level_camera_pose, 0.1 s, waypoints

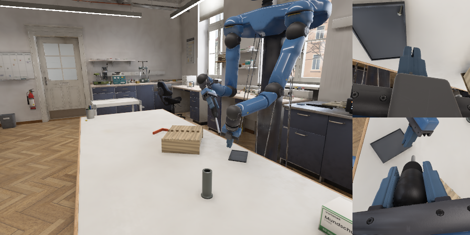R 229 233 1249, 25 72 -65, -72 -31 -62, 36. L 293 425 1105, 4 92 40, -84 -19 51, 2. Base. Camera 501, 0 23 97, 100 2 0
R557558562525572435428469438036 L573606526504592540416481551002 B500500500

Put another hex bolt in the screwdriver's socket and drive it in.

R557558562524572435427469439028 L567600531490579560401484505000
